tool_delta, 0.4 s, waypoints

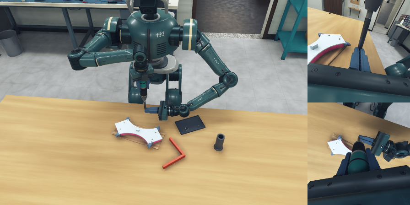R -87 878 966, 0 100 1, 93 0 37, 36. L -78 1054 966, -98 11 15, 15 0 99, 2. Base. Camera 1123, -3 72 70, 100 4 0

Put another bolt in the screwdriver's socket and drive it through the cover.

R500500496500500500490 L502500500500501500498 B500500500
